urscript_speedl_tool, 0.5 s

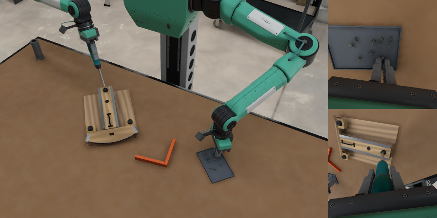R -304 819 1090, 19 94 -29, -49 34 80, 34. L 210 1019 720, 0 100 0, -18 0 98, 6. Base. Camera 1034, 0 73 69, 100 0 0

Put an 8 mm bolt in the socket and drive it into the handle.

speedl(in_tool([0.000, 0.000, 0.000, 0.00, 0.00, 0.00]), a=5) # right
rq_move(252) # right
speedl(in_tool([0.000, 0.000, -0.001, 0.00, 0.00, 0.00]), a=5) # left
rq_move(244) # left
set_base([0.000, 0.000, 0.000])
